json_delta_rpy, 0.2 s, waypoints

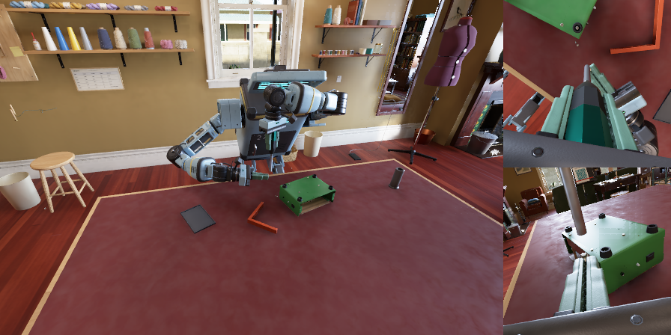R 424 -136 123, 20 97 -11, 98 -20 0, 2. L 432 -116 281, 0 0 -100, 48 -88 0, 31. Base. Camera 1260 -399 688, -84 20 -51, 23 97 0

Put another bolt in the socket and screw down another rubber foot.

{"right": {"position": {"x": -2.4, "y": 6.2, "z": 0.7}, "rotation": {"roll": 1.1, "pitch": -0.5, "yaw": 0.2}, "grip": 0.04}, "left": {"position": {"x": -2.1, "y": -1.0, "z": 1.4}, "grip": 0.14}, "base": {"forward": 0.0, "left": -0.1, "turn_left": 0.0}}
